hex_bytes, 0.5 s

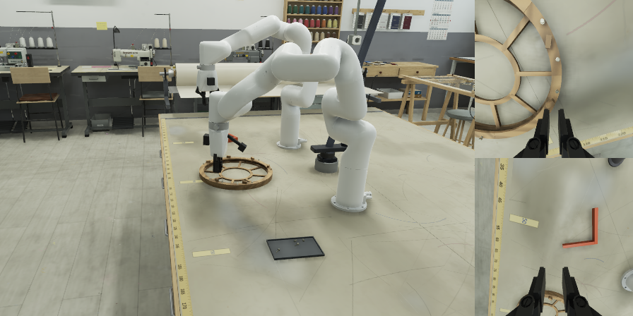R -141 414 1906, 0 100 0, 89 0 45, 24. L -64 552 1372, -2 100 -1, -16 -1 -99, 12. Camera 645, 1 35 93, 100 -2 0

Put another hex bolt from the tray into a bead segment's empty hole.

801801800800800800BADA31C527E6840A11490DC8
